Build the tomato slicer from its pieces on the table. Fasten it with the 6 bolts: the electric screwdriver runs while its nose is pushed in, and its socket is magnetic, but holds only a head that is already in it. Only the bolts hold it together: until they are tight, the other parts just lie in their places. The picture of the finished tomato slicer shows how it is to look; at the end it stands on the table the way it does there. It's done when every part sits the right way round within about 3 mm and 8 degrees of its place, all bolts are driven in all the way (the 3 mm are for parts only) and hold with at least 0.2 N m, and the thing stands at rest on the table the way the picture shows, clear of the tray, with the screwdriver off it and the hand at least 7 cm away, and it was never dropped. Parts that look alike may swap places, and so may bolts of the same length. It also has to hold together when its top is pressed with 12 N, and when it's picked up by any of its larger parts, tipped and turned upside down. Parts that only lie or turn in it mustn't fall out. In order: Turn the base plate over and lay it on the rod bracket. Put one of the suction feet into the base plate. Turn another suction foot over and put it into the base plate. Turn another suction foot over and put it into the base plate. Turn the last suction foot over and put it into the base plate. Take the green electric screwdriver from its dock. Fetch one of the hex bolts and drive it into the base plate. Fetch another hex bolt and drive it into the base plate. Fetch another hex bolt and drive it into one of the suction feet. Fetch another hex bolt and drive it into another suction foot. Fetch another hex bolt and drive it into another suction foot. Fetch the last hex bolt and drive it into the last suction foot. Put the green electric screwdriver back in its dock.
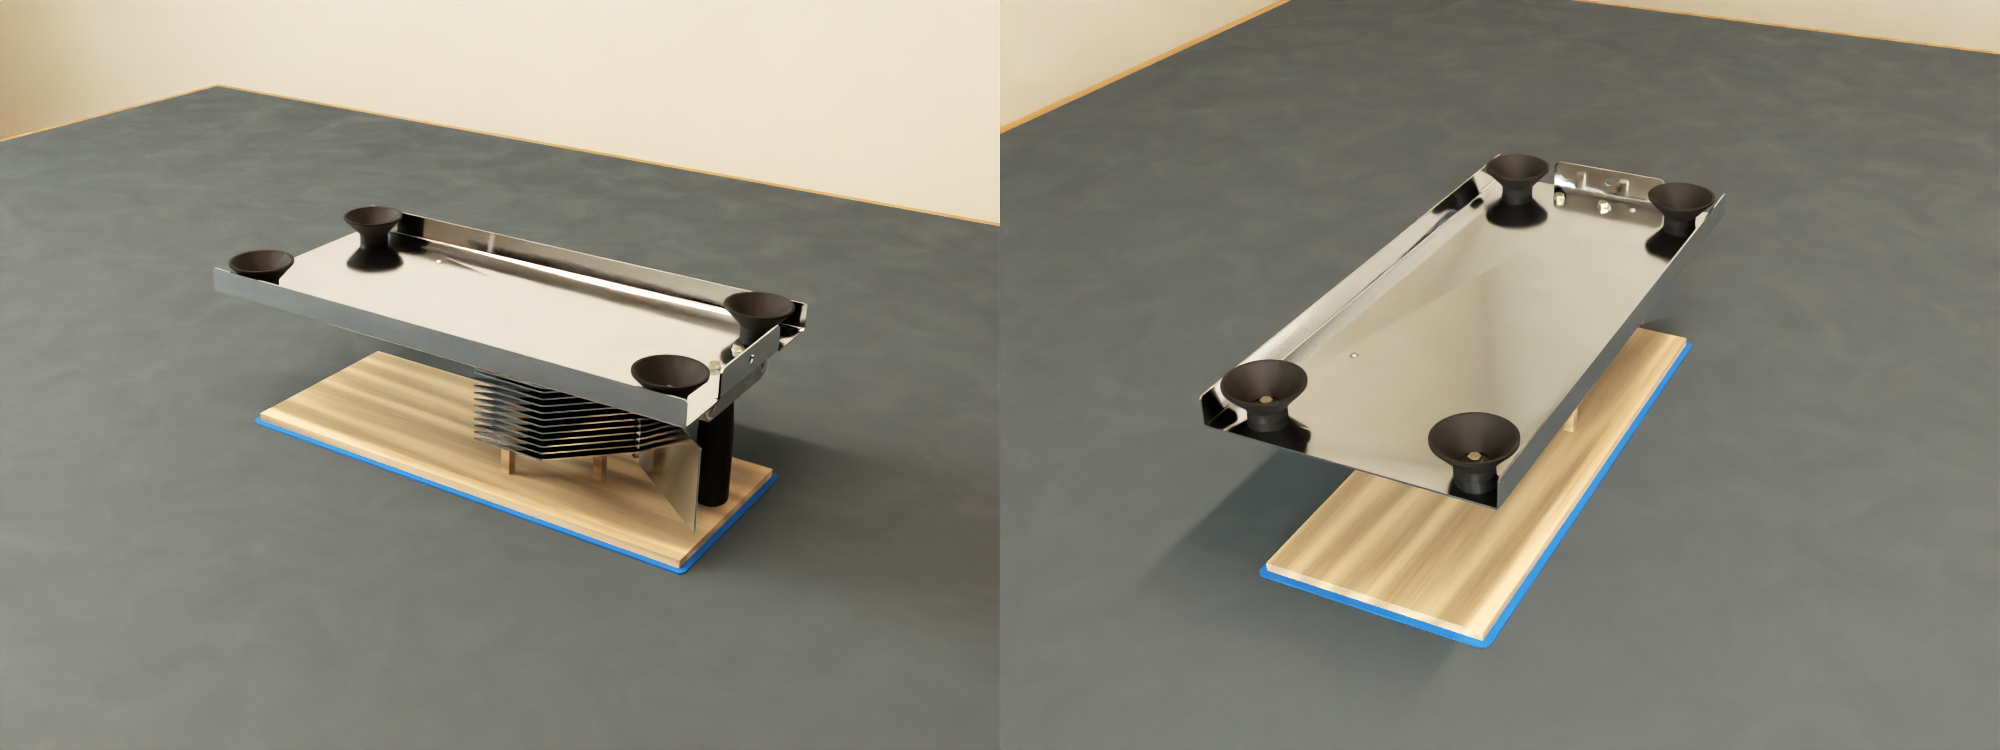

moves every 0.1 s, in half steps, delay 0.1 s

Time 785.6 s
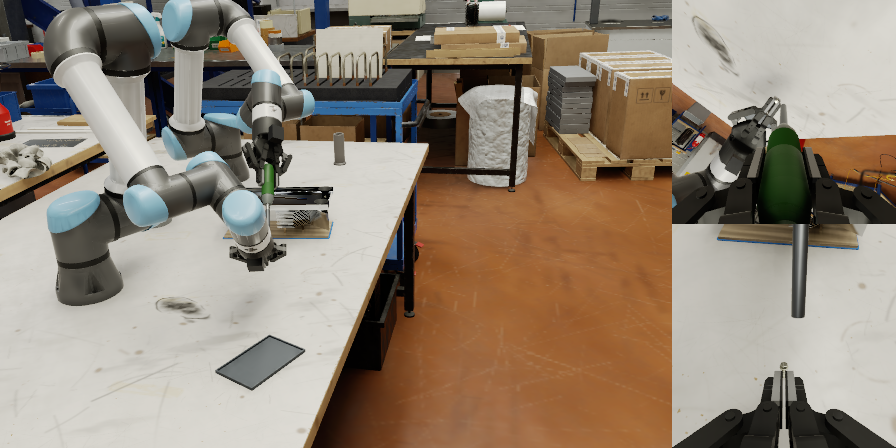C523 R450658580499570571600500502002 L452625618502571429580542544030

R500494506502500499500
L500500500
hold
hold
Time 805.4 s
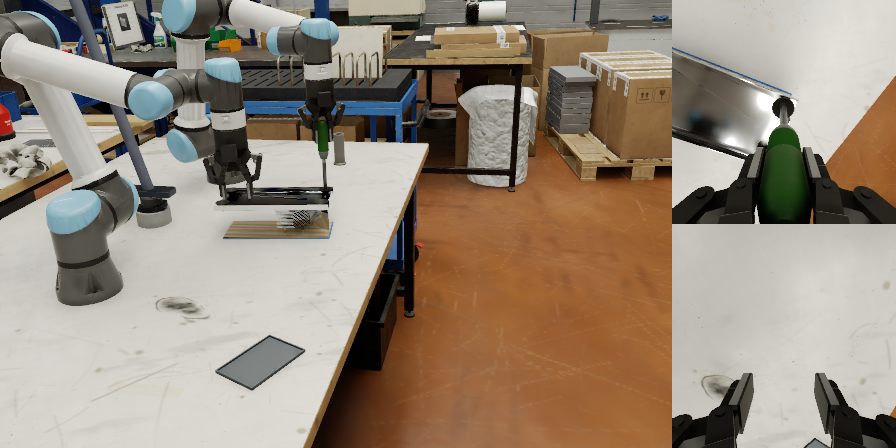C523 R435626605500600500600500502050 L485614678501600498596500527030

hold
hold
hold
hold
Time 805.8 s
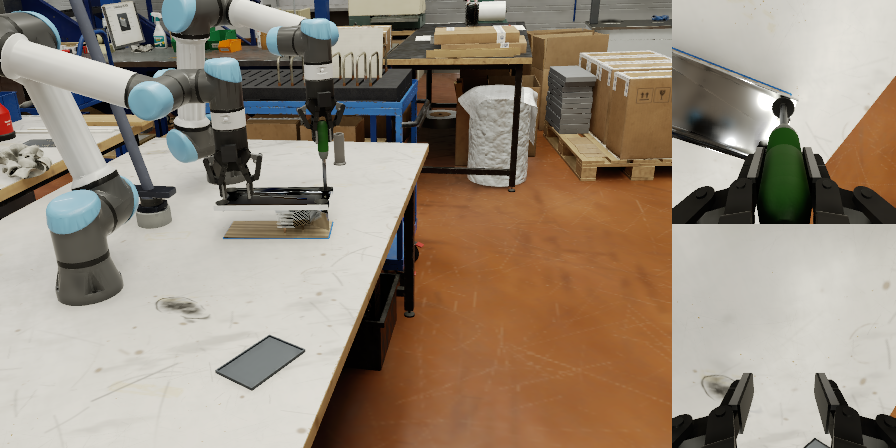C523 R435626605500600500600500502050 L485614678501600498596500528030

L500508500
hold
L500508500
L500508500
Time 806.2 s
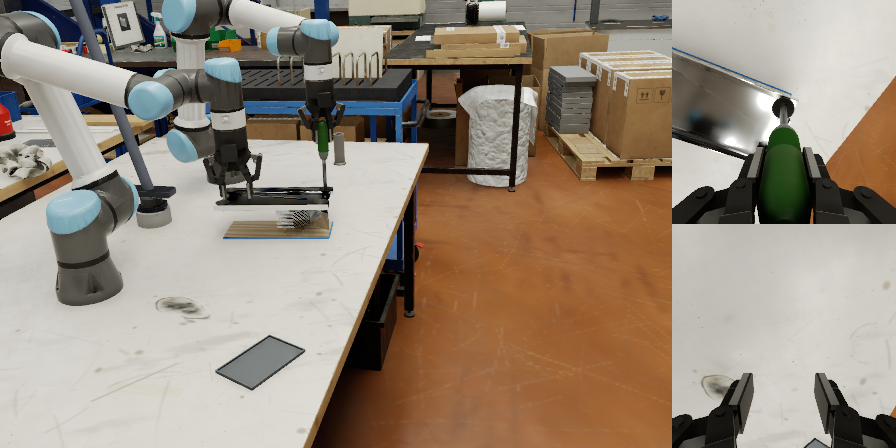C523 R435626605500600500600500502050 L485614678501600498596500528030

L500510500
hold
hold
hold
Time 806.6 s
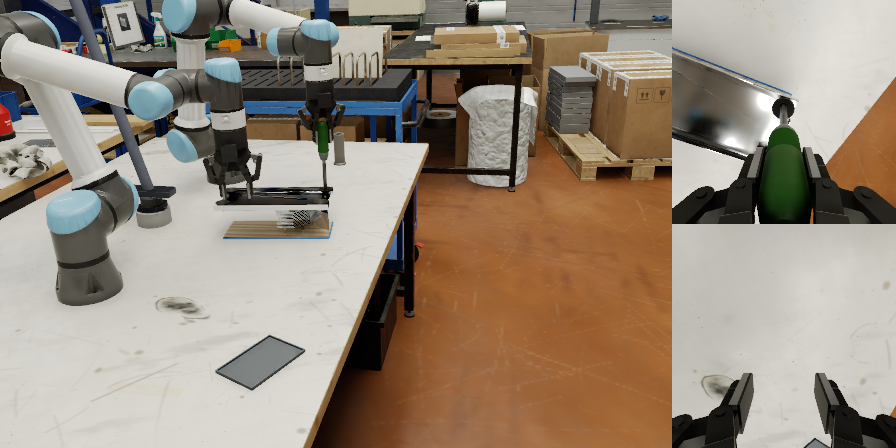C523 R435626605500600500600500502050 L485615678501600498596500528030

hold
L500510500
hold
hold
